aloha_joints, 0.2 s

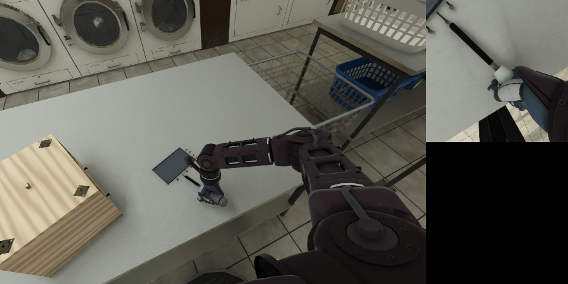R joints 50 42 -88 90 78 -71 118, 365 -113 28, -41 66 -62, 8 -66 -75, 0, tips 30 53 87, 16 30 60, 5 28 60, -8 24 56, -18 24 55. Torso joints 742. Base. Head -26 51. Camera 119 -35 697, 56 -27 -78, -44 -90 0
[0.879, 0.727, -1.540, 1.572, 1.356, -1.231, 2.053, 0.00, 0.030, 0.053, 0.087, 0.016, 0.030, 0.060, 0.005, 0.028, 0.060, -0.008, 0.024, 0.056, -0.018, 0.024, 0.055, 0.742, 0.000, 0.000, 0.000, -0.450, 0.897]

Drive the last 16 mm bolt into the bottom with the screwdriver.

[0.957, 0.701, -1.660, 1.606, 1.299, -1.236, 2.148, 0.00, 0.029, 0.055, 0.086, 0.018, 0.039, 0.044, 0.005, 0.036, 0.047, -0.009, 0.036, 0.046, -0.018, 0.033, 0.038, 0.741, 0.000, 0.000, 0.000, -0.448, 0.897]
